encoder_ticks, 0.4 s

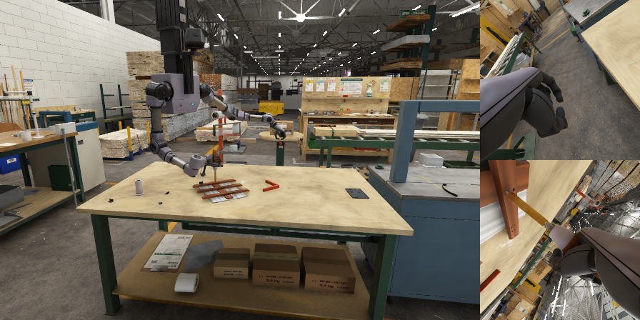R joints -10 -1 82 -97 78 -20, 383 -2 919, 73 68 -9, -69 71 -13, 0, tips 35 63 103, 21 37 68, 5 36 68, -11 32 64, -25 30 61. L joints 18 53 54 45 -49 8, 457 765 953, 0 0 -100, -83 -56 0, 1, tips 16 -35 108, 22 -59 110, 5 -43 74, -11 -40 66, -27 -38 59. Torso joints 552. Base. Camera 1321 -1394 1384, -49 83 -26, 86 51 0
1934,2033,2981,949,2933,1824,0,35,63,103,21,37,68,5,36,68,-11,32,64,-25,30,61,2254,2654,2661,2563,1496,2138,1,16,-35,108,22,-59,110,5,-43,74,-11,-40,66,-27,-38,59,552,0,0,2048

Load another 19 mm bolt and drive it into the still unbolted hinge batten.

1935,2033,2967,949,2931,1816,0,34,65,102,20,45,58,7,46,58,-10,42,53,-25,39,47,2252,2655,2663,2564,1497,2140,1,16,-35,108,22,-58,109,5,-43,74,-12,-40,65,-27,-38,59,552,0,0,2048
